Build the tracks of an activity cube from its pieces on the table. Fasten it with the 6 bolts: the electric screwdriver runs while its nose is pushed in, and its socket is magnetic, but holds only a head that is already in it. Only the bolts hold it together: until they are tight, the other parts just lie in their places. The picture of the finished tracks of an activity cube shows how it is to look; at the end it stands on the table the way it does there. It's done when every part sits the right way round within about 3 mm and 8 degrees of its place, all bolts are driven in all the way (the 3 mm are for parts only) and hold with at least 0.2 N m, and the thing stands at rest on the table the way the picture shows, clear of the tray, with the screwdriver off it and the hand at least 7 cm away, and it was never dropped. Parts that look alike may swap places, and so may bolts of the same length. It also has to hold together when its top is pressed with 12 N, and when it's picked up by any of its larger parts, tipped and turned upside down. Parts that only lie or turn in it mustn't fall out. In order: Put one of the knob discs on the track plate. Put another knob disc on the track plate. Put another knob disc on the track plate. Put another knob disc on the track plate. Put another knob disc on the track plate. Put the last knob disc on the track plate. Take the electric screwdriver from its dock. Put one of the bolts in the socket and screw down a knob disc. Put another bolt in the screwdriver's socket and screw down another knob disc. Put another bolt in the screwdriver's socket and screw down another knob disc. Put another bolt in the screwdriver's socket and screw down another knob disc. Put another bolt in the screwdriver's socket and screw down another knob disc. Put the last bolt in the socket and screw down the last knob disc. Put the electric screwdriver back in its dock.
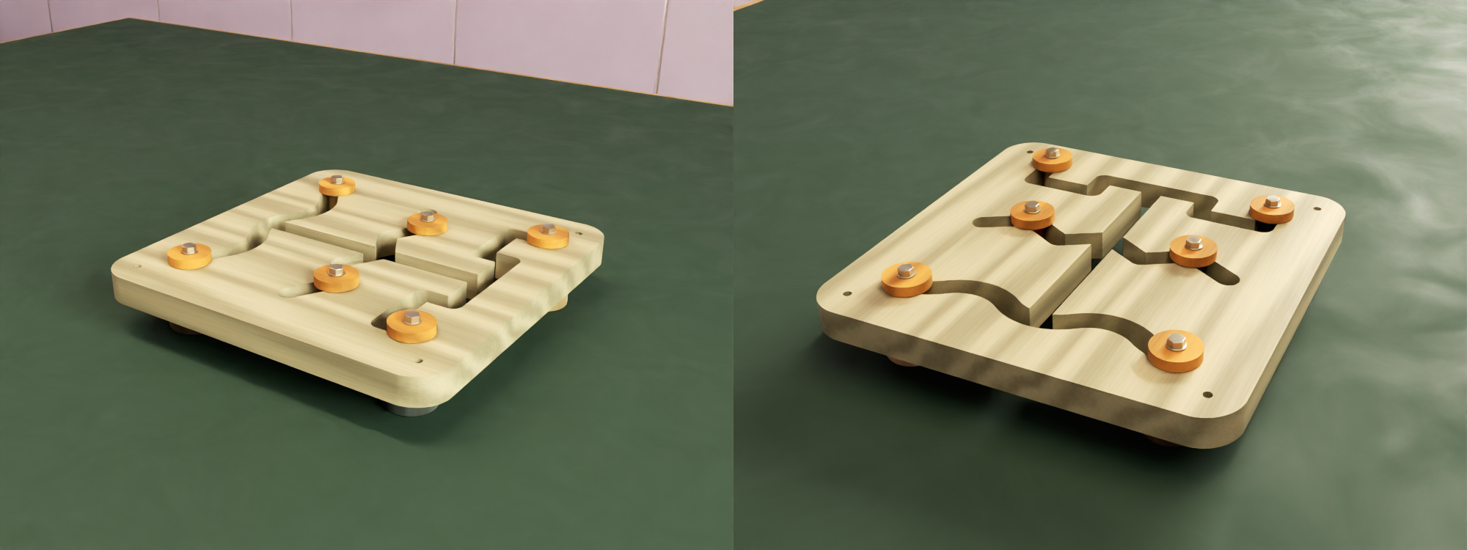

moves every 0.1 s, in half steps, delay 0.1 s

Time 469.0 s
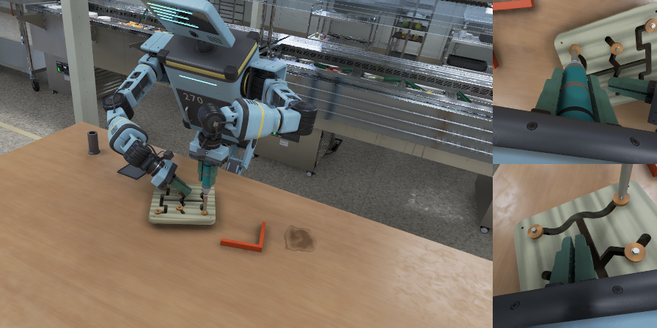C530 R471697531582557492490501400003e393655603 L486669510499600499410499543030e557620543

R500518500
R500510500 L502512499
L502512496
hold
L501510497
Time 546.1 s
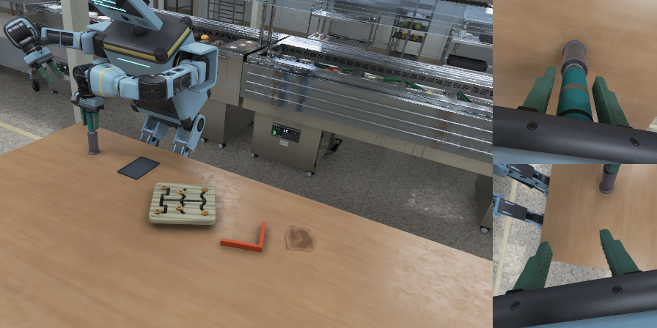C530 R317648644558581493489500401060e264622718 L360681611500600499410500544060e430624578

hold
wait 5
L500498500
L500490500
L502478499
L499460498
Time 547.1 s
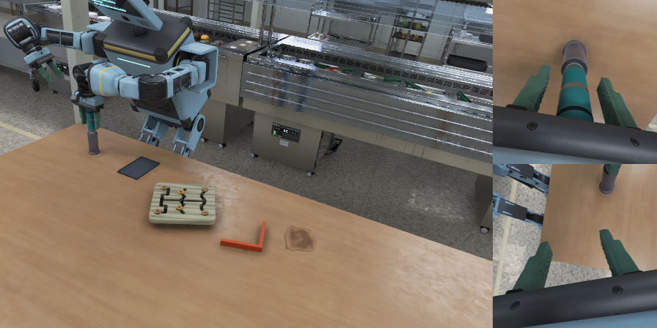C530 R317648644558581493489500401060e264622718 L360678611499600499410500544060e431622578

L497444499
L499428503
L502420503e501452504
L502422503
L501434502
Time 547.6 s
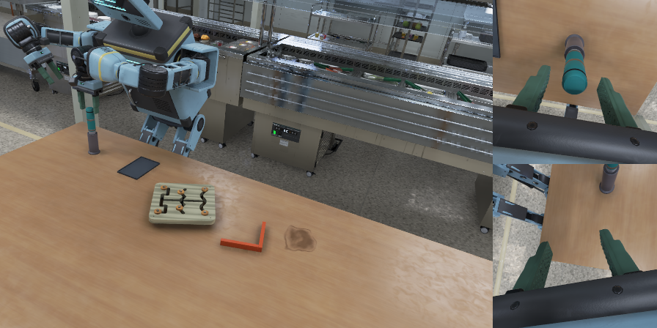C530 R317648644558581493489499401060e264621719 L360659611499600499410500544060e430612579

L500458500
L500472500
L500488500
hold
hold
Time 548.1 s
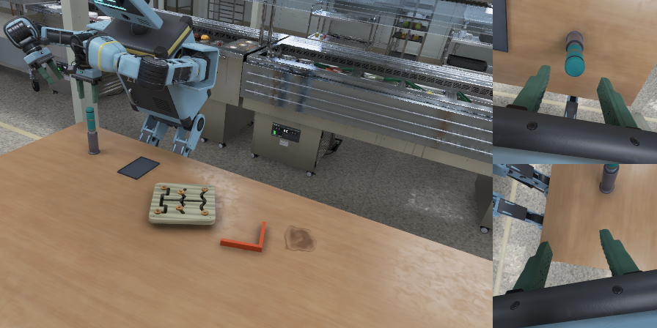C530 R317648644558581493489500401060e264621719 L360652611500600499410500544060e430608580

hold
hold
hold
hold
hold
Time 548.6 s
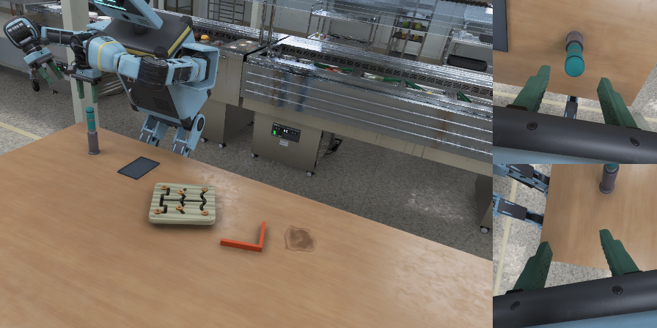C530 R317648644558581493489500401060e264621719 L360652611500600499410500544060e430608580

hold
hold
hold
hold
hold
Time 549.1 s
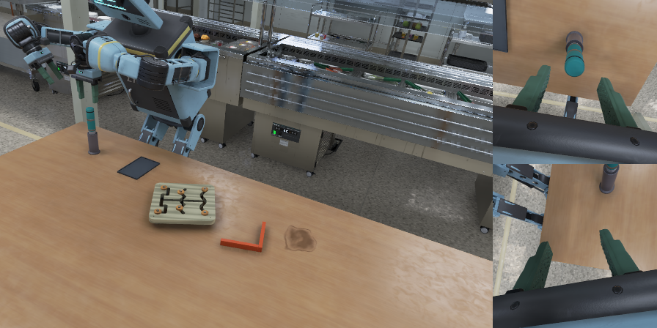C530 R317648644558581493489500401060e264621719 L360652611500600499410500544060e430608580

done
